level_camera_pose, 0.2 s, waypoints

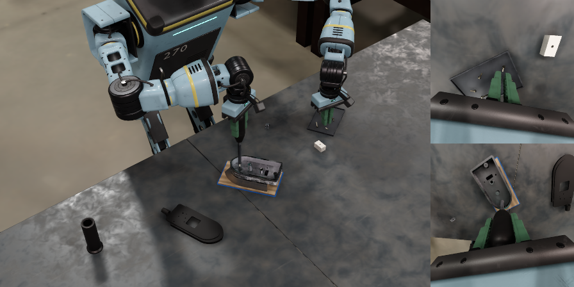R 23 1196 1320, 0 100 0, -57 0 -82, 35. L 327 1367 1537, 0 100 -1, -90 0 -44, 7. Base. Camera 2164, -3 69 72, 100 4 0
R506799580500600500443500418035 L582842634500600499410500456007 B500500500

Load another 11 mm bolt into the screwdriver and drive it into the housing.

R506799580500600500443500418000 L582843634500600499411500454009
